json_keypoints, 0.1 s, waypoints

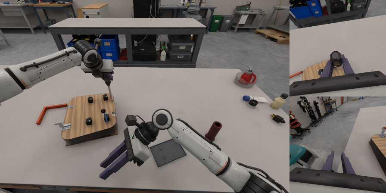R 314 141 134, -39 72 -57, 92 29 -27, 30. L 741 222 219, 61 0 -79, 0 -100 0, 31. Base. Camera 155 3 598, 75 2 -66, 3 -100 0
{"right": {"points": [360.8, 54.4, 202.7, 290.9, 134.0, 141.2, 336.4, 148.2, 127.7]}, "left": {"points": [667.7, 222.2, 314.4, 740.6, 197.0, 219.1, 740.6, 247.6, 219.1]}, "base": [0.0, 0.0, 0.000]}

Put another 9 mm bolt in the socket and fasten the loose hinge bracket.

{"right": {"points": [363.2, 44.0, 195.5, 292.7, 102.4, 114.0, 334.6, 128.8, 111.8]}, "left": {"points": [667.2, 221.7, 316.3, 740.1, 201.2, 221.0, 740.1, 242.3, 221.0]}, "base": [0.0, -0.1, 0.000]}
